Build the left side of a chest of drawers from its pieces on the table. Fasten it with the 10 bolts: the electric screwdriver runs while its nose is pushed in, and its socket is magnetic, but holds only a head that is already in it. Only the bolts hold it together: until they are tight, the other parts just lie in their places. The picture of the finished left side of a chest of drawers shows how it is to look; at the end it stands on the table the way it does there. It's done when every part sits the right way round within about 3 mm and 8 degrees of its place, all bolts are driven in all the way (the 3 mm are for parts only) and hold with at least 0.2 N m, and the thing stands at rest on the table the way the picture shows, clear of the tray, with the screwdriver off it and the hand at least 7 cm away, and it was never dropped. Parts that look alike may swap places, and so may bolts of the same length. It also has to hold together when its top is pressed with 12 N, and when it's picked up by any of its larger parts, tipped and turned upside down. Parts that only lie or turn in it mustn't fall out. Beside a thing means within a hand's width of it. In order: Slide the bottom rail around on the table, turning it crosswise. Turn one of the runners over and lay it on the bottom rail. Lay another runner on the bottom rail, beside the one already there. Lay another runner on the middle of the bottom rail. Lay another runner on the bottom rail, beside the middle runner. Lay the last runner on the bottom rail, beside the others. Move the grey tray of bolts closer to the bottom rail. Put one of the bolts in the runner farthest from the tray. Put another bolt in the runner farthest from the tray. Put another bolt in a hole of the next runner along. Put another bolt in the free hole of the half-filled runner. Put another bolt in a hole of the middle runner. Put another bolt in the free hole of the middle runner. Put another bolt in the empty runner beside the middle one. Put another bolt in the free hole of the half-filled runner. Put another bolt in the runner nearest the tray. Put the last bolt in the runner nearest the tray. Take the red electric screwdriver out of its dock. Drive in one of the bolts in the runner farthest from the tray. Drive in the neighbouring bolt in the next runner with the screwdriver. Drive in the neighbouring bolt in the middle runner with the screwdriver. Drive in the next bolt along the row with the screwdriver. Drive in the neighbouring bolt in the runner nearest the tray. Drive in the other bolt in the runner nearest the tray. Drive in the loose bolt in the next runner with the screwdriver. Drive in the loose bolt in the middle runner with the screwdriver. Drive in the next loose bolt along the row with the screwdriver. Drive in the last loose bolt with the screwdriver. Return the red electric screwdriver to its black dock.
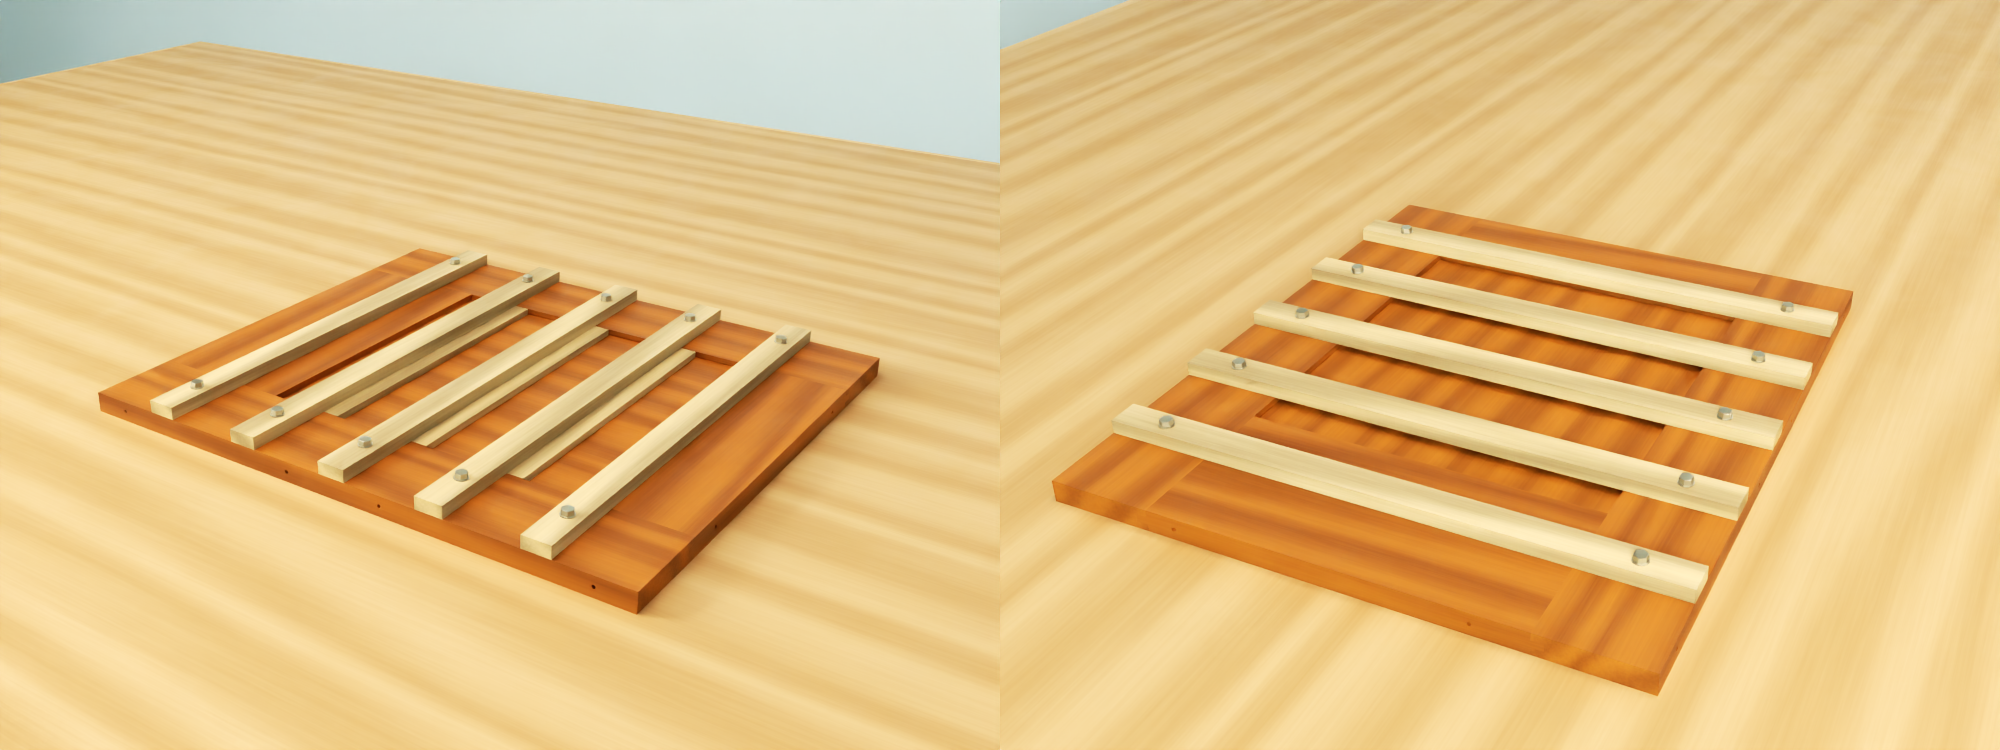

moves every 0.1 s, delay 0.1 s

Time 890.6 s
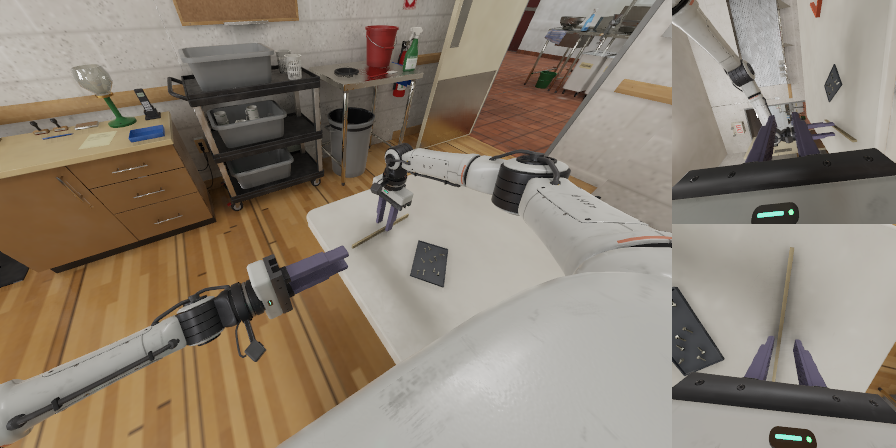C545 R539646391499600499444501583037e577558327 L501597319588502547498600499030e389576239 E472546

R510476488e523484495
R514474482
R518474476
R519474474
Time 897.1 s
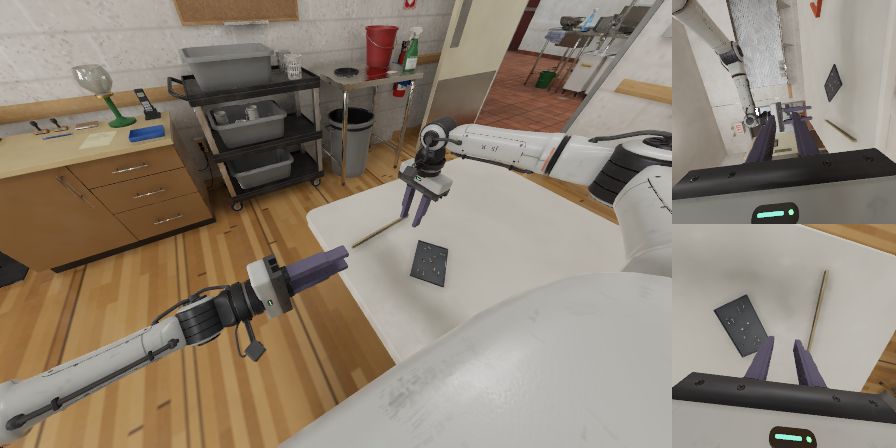C545 R552624375499600499444501583037e600547317 L501596319588502547498600499030e389576239 E472546

R481523525
R478526528
R478527529
R483526522
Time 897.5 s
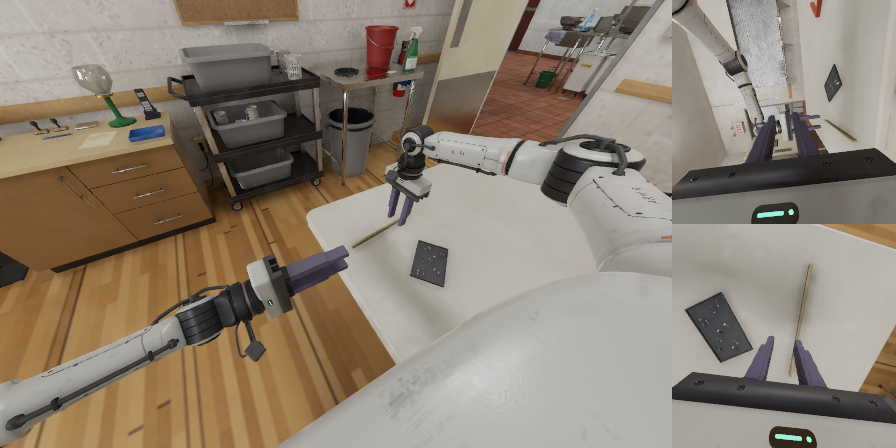C545 R544634384499600498444501583037e588552324 L501596319588502547498600499030e389576239 E472546

R490523514
R496519507
R498515503
R499509502
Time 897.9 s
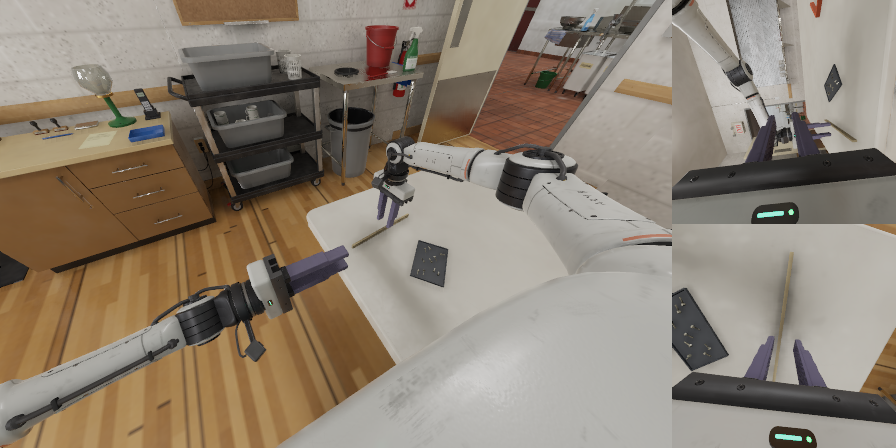C545 R539644391499600498444501583037e576557328 L501596319588502547498600499030e389576239 E472546

R499504503
R498501503
R497500503
R498499503
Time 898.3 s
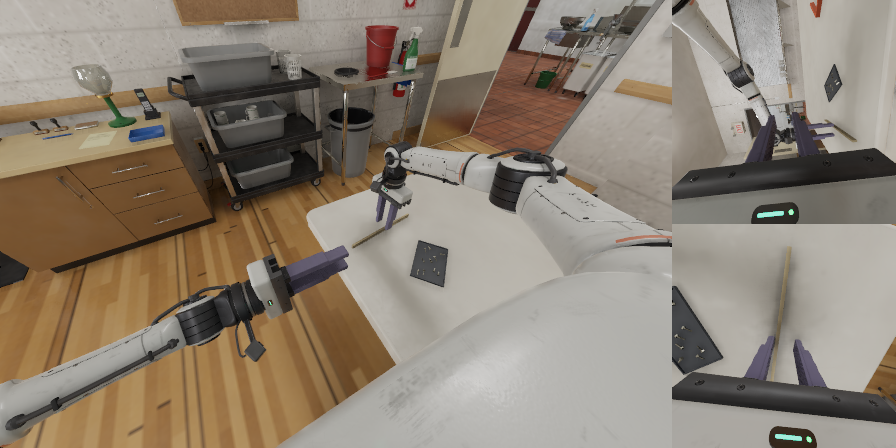C545 R538646392499600498444501583037e573559328 L501597319588502547498600499030e389576239 E472546

R499500503
R501500500
R503500496
R504502495
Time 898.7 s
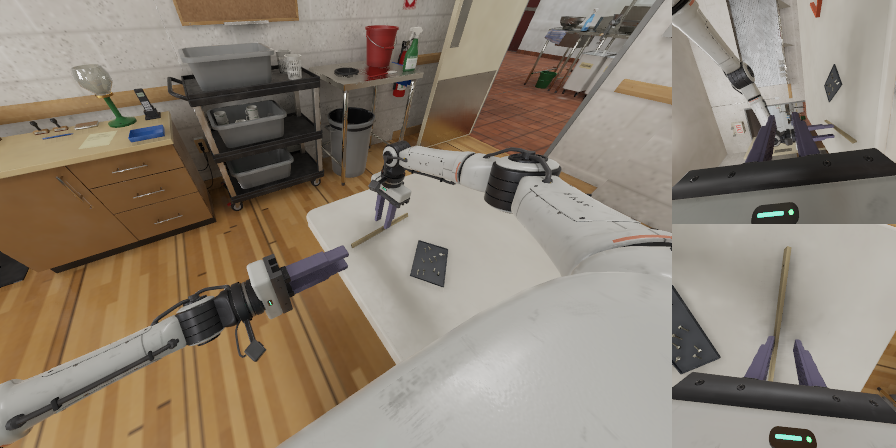C545 R538646393499600498444501583037e573559328 L501597319588502547498600499030e389576239 E472546

R503504496
R501505498
R501505499
R500503500
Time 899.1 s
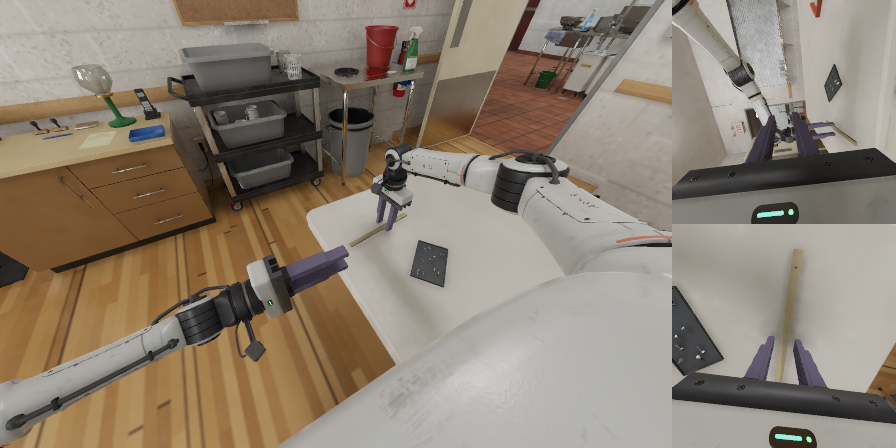C545 R539648391499600499444501583037e575559328 L501596319588502547498600499030e389576239 E472546

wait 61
R500500500500500500464
hold
hold
hold
hold
hold
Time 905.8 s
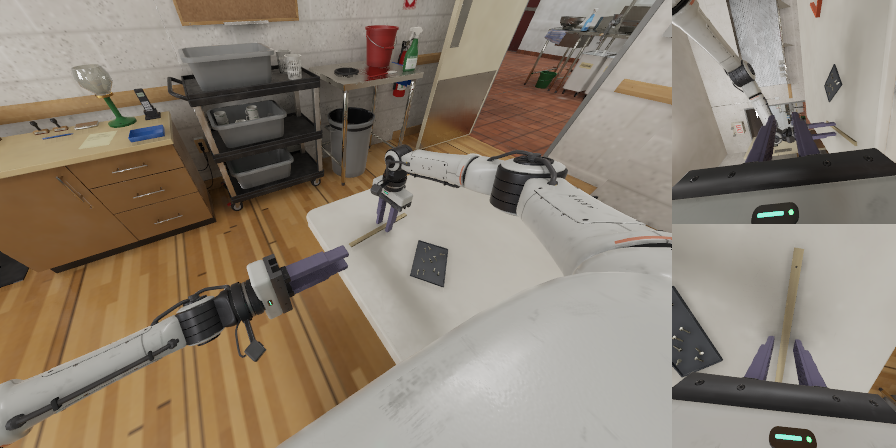C545 R539648391499600499444501583037e575560328 L501596319588502547498600499030e389576239 E472546

hold
hold
hold
R500497500
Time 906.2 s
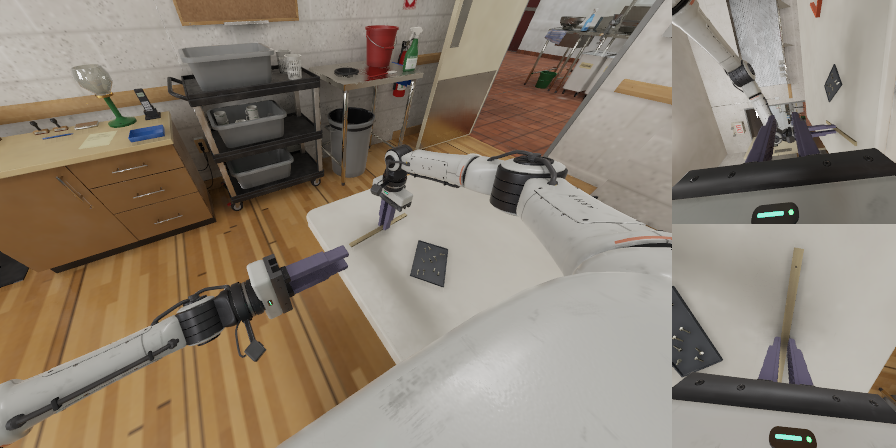C545 R539648391499600498444501583014e575560328 L501596319588502547498600499030e389576239 E472546

R500493499
R501487498
R504482496
R508482490
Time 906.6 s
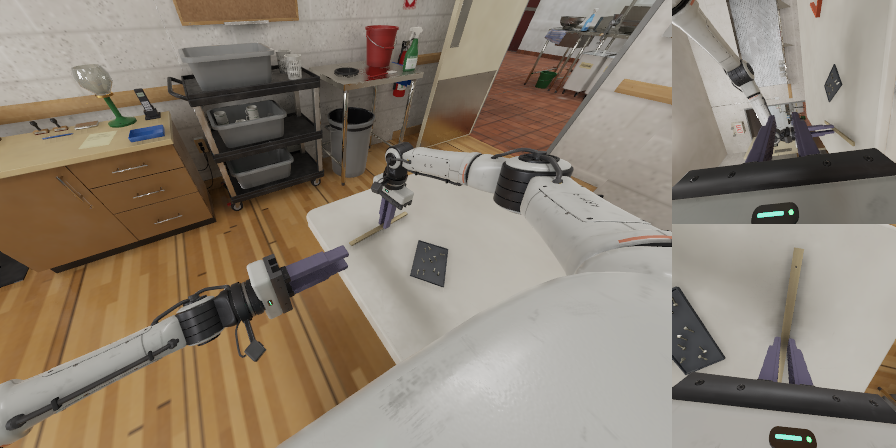C545 R539645391499600499444501583014e577558327 L501596319588502547498600499030e389576239 E472546

R513486483500501500500
R520491473499502500500
R526495464499502500500
R529497460499502500500e541487476
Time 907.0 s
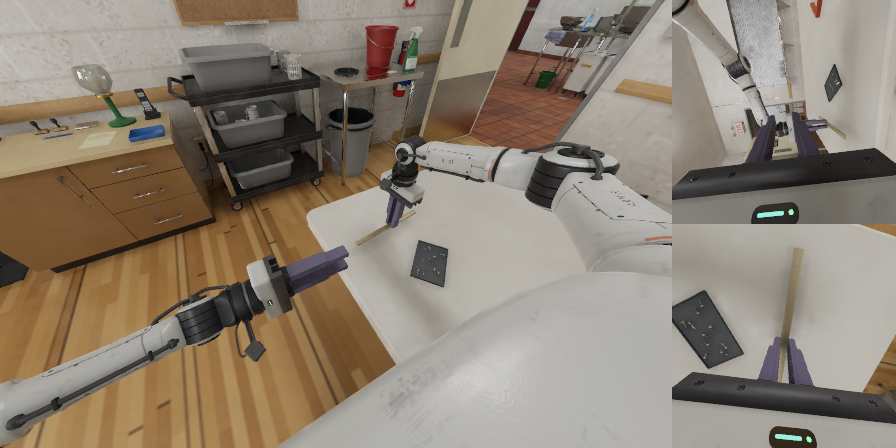C545 R547639382500600499445500584014e593553321 L501597319588502547499600499030e389576239 E472546

R530498460499503500500
R530498461499503500500
R530498460499502500500
R529498460499502501500
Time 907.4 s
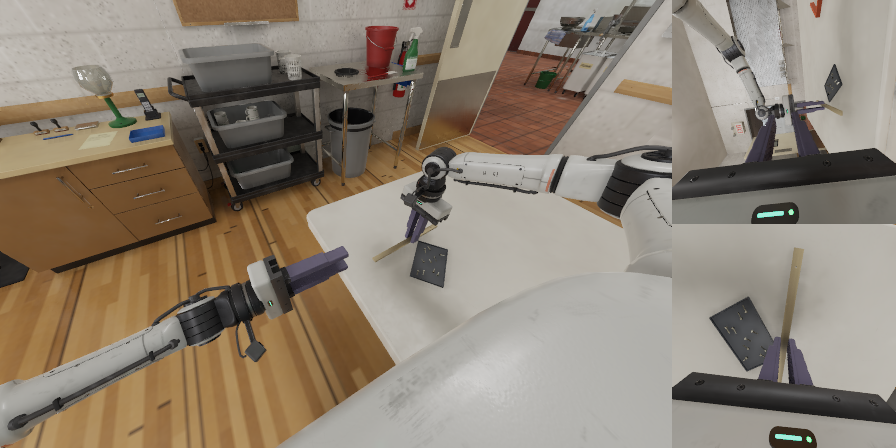C545 R560638364500600500448500586014e610548308 L501597319588502547498600499030e389576239 E472546

R529498460498503500500
R529498460499503500500
R529497460499503500500
R529497462499502500500
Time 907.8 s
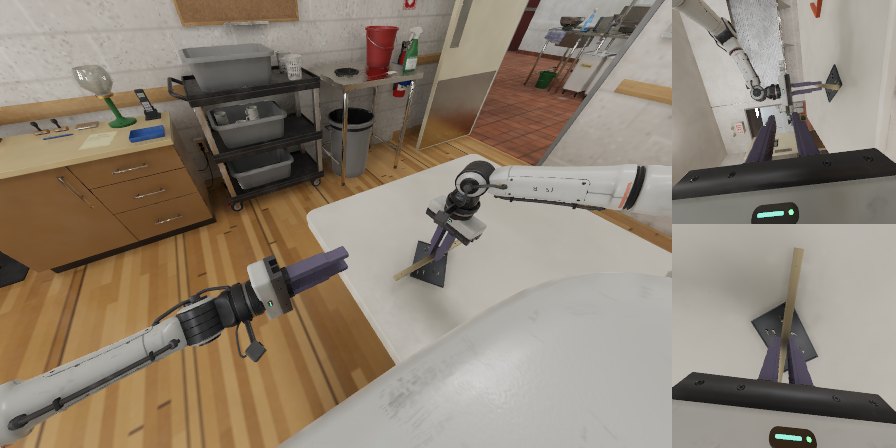C545 R571637349499600499451500587014e618543297 L501597319588502547499600499030e389576239 E472546

R528497464499502500500
R526497465499502500500e513484463
R526498466499502500500 Le500500500
R521498472499502500500e508488470
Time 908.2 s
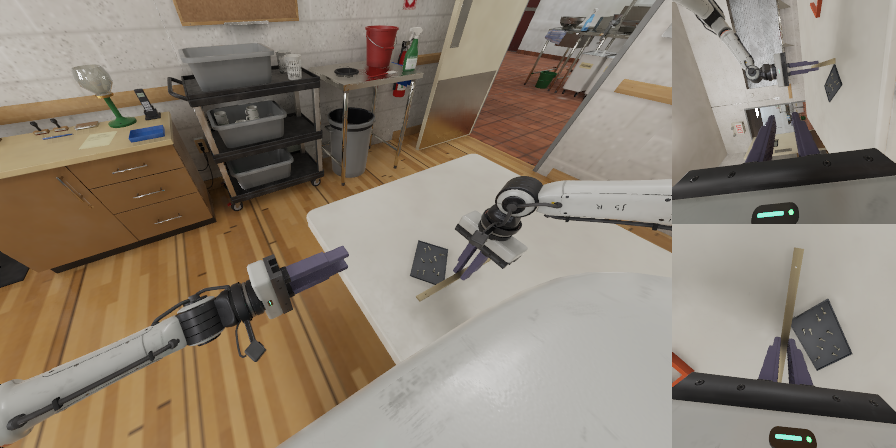C545 R584634331499600499455501589014e626530277 L501596319588502547498600499030e389575239 E472546

R514498482
R507501491
hold
hold
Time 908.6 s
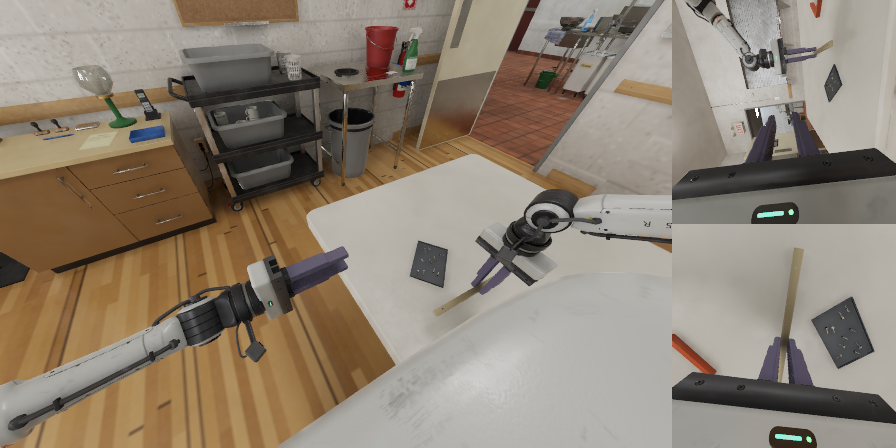C545 R590636324499600498456501590014e628530271 L501597319588502547498600499030e389576239 E472546

R500499500
hold
R500500500
hold
B495500500
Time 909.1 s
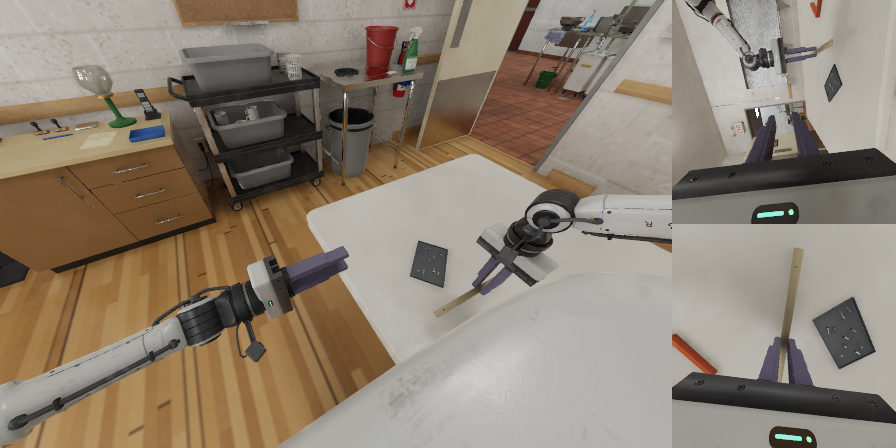C545 R590635324499600498456501590014e628530271 L501597319588502547498600499030e389576239 E472546

B486500500
R500499499501500500500 B475500501
R500499499 B466500501
L500499499 B457500501
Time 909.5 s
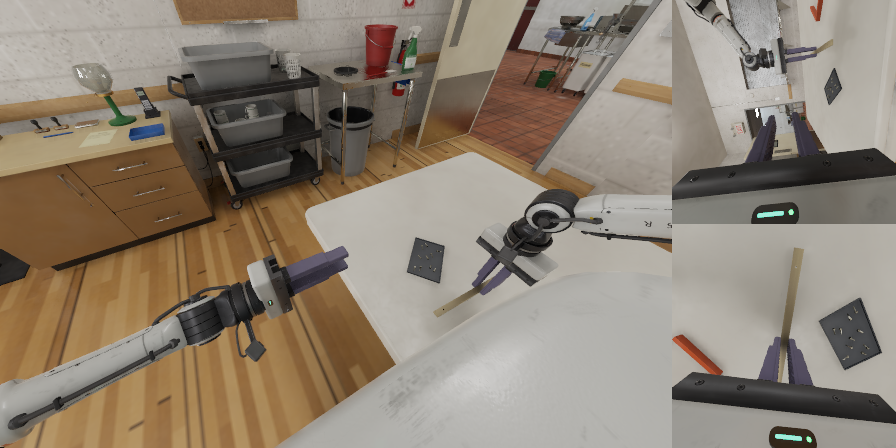C546 R590635324499600498456501590014e628530271 L501597319588502547499600499030e390576238 E472546

R500500500 B450500501
R500500500 B444500502
L500500499 B439500502
B435500502
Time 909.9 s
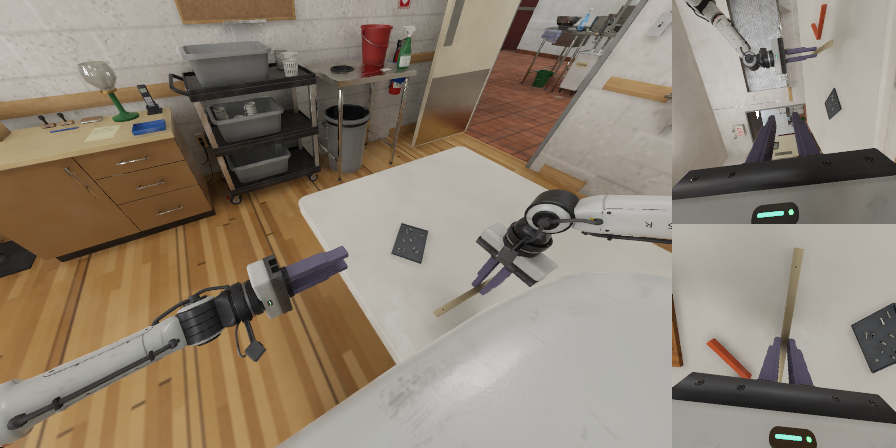C545 R590636324499600499456501590014e630530268 L501597319588502547499600499030e391576235 E472546

B433500501
B432500501
B433500502
B436500502
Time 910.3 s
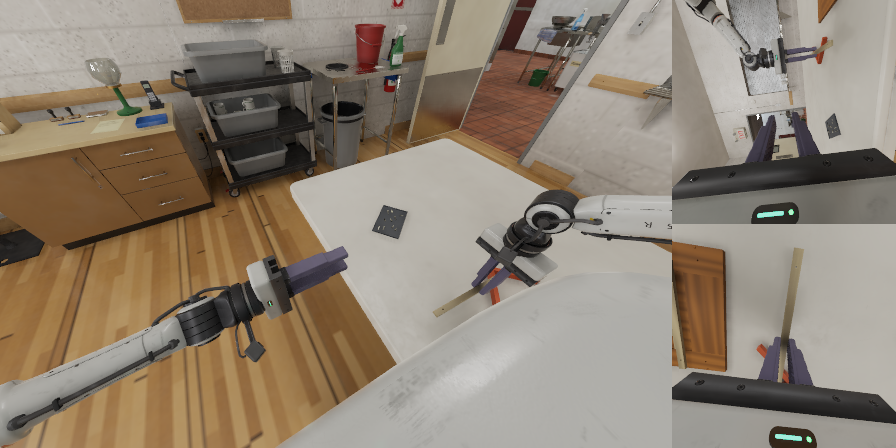C545 R590636324499600499456501590014e628530271 L501597319588502547498600499030e389576239 E472546

B441500502
B446500501
B452500501
B460500501
